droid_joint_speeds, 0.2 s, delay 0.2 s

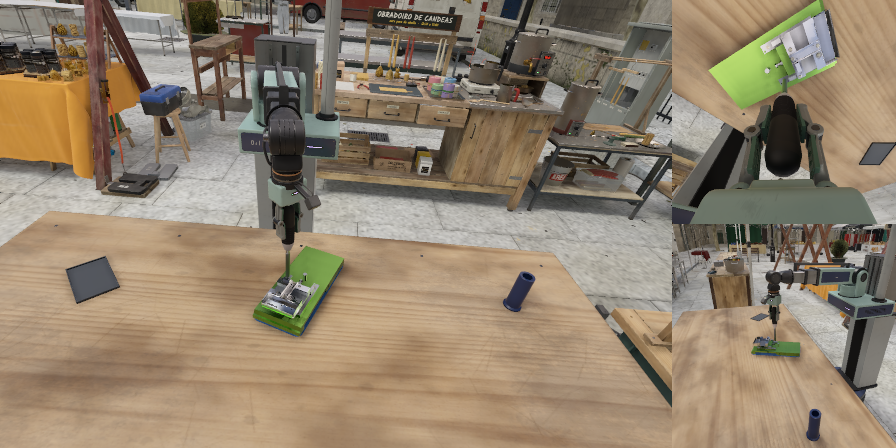R joints -10 93 57 56 1 -93 -34, 614 100 203, 0 1 -100, 69 -73 -1, 32. Torso joints 670. Base. Camera 1276 181 686, -82 4 -57, -1 100 8

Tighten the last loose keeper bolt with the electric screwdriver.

[-0.01, 0.00, -0.006, -0.006, 0.00, 0.00, 0.01, 1.00, 0.000, 0.000, 0.000, 0.00]
